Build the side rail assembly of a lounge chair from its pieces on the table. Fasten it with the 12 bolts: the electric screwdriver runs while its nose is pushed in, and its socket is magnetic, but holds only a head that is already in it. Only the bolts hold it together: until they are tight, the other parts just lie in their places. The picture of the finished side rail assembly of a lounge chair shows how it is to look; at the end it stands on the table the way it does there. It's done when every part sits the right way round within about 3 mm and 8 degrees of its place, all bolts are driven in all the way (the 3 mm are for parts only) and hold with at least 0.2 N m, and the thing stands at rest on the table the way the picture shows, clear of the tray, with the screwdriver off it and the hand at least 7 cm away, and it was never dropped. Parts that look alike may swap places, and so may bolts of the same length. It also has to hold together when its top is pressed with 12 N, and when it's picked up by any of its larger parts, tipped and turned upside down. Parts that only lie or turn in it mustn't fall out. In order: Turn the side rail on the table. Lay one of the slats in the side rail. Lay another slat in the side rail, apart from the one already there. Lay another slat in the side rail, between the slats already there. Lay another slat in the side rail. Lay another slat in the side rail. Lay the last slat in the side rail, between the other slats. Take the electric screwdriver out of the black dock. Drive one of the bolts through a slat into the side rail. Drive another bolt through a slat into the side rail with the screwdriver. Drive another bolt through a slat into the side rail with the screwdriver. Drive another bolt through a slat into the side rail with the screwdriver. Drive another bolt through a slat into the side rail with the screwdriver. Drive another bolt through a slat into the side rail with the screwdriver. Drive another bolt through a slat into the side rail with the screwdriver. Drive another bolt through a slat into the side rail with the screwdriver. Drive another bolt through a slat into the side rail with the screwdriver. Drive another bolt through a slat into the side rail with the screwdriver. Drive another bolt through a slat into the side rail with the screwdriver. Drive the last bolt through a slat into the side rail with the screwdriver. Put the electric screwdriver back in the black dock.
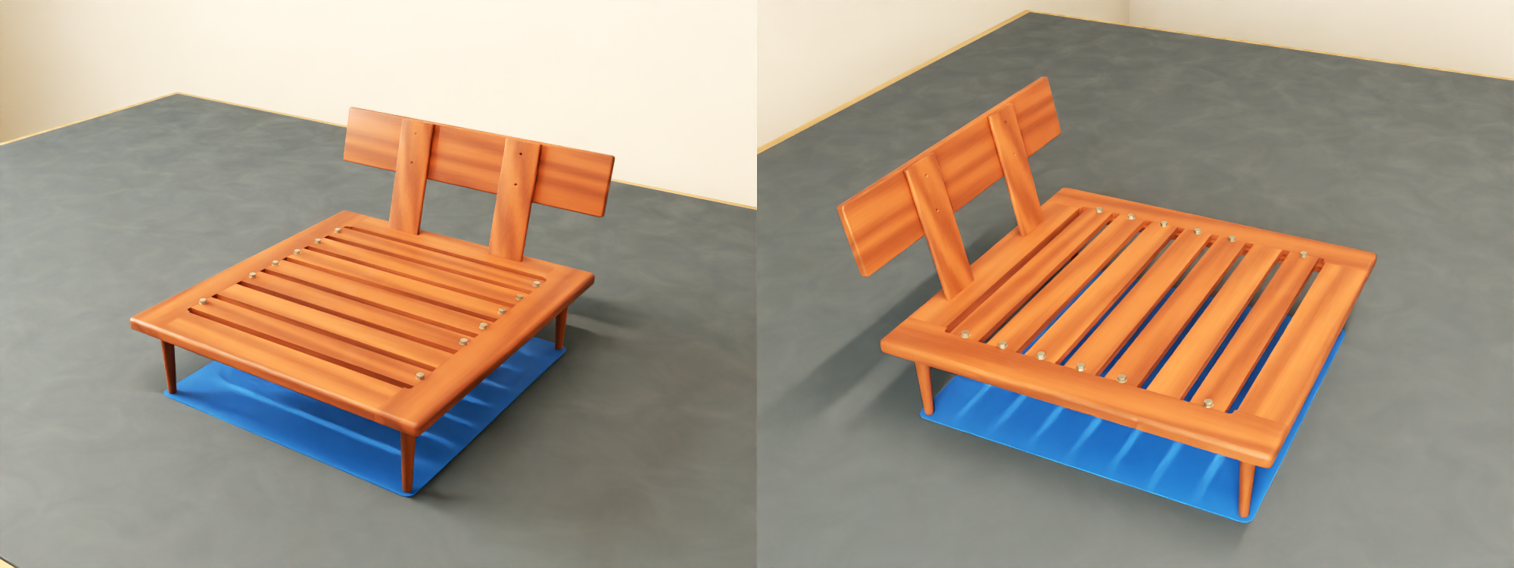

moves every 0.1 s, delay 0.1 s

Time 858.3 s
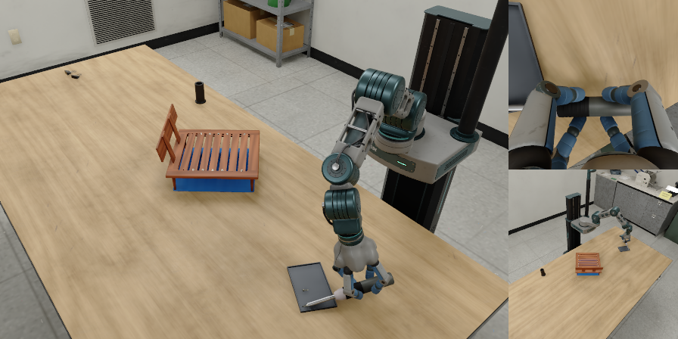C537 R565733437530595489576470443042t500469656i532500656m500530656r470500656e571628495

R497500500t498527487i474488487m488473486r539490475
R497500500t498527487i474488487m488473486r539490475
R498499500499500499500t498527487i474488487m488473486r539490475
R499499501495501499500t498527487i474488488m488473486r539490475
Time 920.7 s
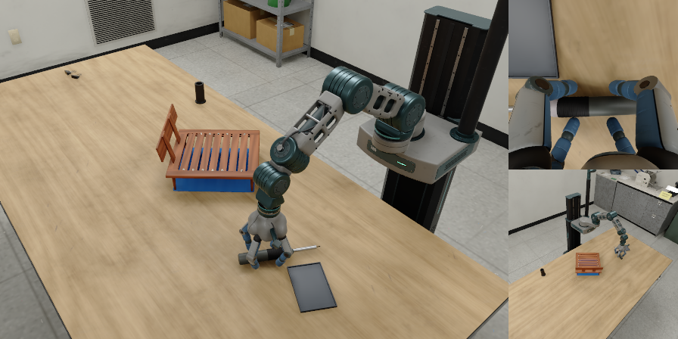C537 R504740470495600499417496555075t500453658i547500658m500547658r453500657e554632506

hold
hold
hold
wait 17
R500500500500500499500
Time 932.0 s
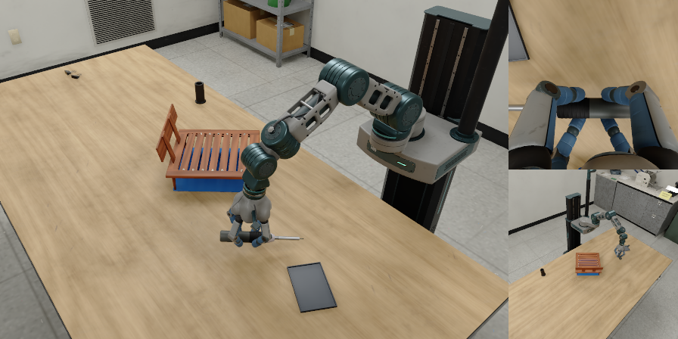C537 R489729479486599501427489568043t500469656i531500657m500531657r469500657e552629511

R461482533501513514500m499459475r542500473
R460481534501512514500m499459475
R461481535501512513500m499459475
R464480536502512513500m499459475
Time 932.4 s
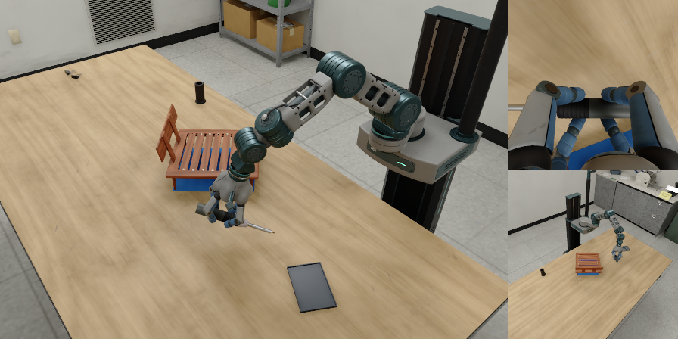C537 R472722494467594506444475579043t500469656i531500657m500531657r469500657e551626515

R467478537503511513500m499459475
R469477538503511513500m499459475
R471476540503511513500m499459475
R473476541503510513500t500525488m499459475
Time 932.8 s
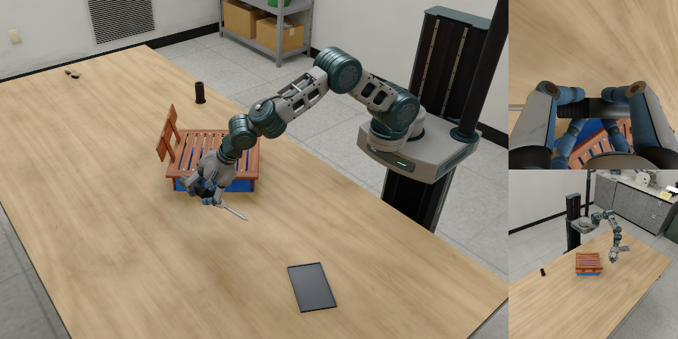C537 R456712512450585517466463586043t500469656i530500656m500531657r469500657e548625520

R475475543504509513500m499459474
R478472544505509512500m499459474
R480470544505509512500m499459474
R483469544505509512500m499459475
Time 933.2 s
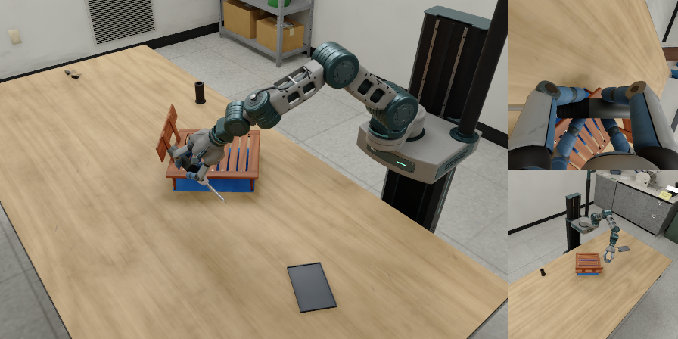C537 R447702528440575528483454587043t500469656i530500656m500531657r469500657e548624524

R485469544505508512500m499459475
R486469545506508512500m499459475
R487470545507508512500m499459474
R489473545507508512500m499459474
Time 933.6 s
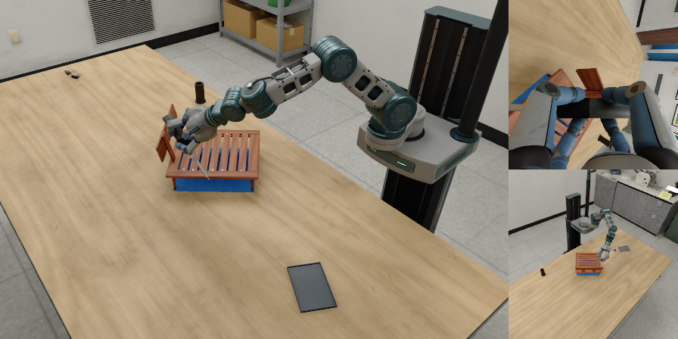C537 R439688550432559543504445583043t500469656i530500656m500531657r469500657e547622529

R492477547508508512500m499459474r541499473
R494482550510508513500m499459475r541499473
R497488552511508514500i460499475m499460475e492512507
R499492553512508514500i460499476m499460475r541499474
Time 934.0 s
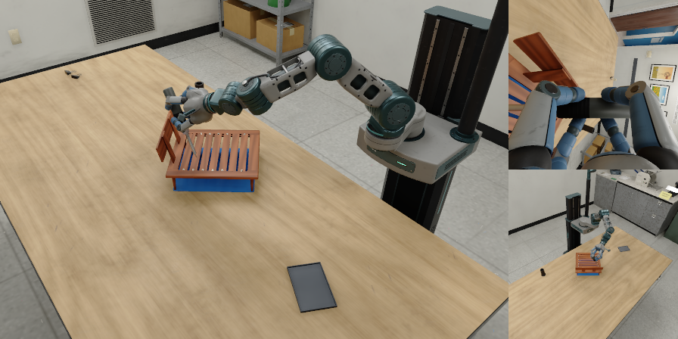C537 R436680568429543556522438575043t500469656i530500656m500531657r469500657e545622532

R504494553513508514500i460499476m499460475r541499474
R507497552513508513500i460499476m499460475r541499474
R509500547514507512500i460499476m499460475r541499474
R510502541514506511500i460499476m499460475r541499474
